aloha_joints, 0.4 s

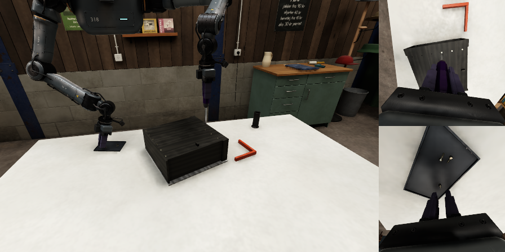R joints 8 26 -69 86 -15 -79 148, 257 -156 35, 13 -32 -94, 91 41 -2, 20. L joints 94 61 -120 102 -64 -3 34, 439 379 313, 0 0 -100, 99 -10 0, 27. Torso joints 642. Base. Camera 1208 74 581, -85 24 -46, 28 96 -2
[1.647, 1.056, -2.089, 1.781, -1.122, -0.058, 0.598, 0.29, 0.139, 0.456, -1.202, 1.505, -0.266, -1.375, 2.590, 0.21, 0.642, 0.000, 0.000, 0.000]

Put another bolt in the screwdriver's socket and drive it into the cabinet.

[1.649, 1.057, -2.088, 1.782, -1.124, -0.057, 0.599, 0.00, 0.138, 0.449, -1.202, 1.493, -0.258, -1.372, 2.594, 0.11, 0.642, 0.000, 0.000, 0.000]
